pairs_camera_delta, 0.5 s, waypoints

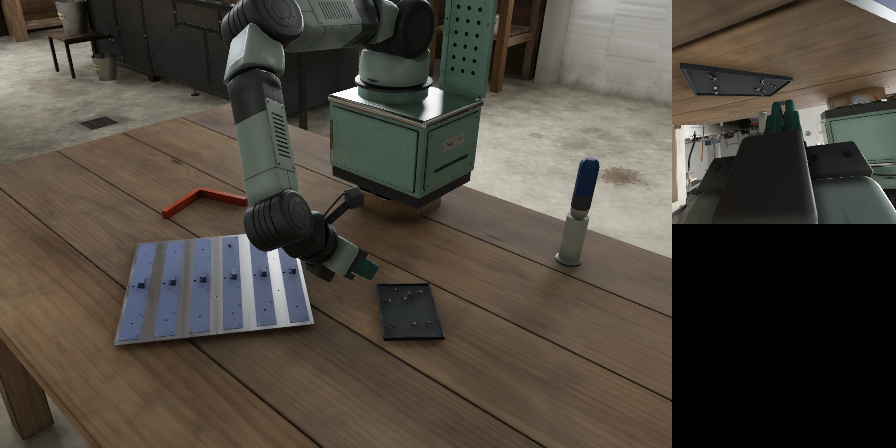R 50 74 989, 59 35 73, -63 -37 68, 6. Camera 609, 0 -88 -48

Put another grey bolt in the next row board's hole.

position x=-168 y=-43 z=+79 rotation rx=-17.4 ry=-10.6 rz=+18.6 grip=-6
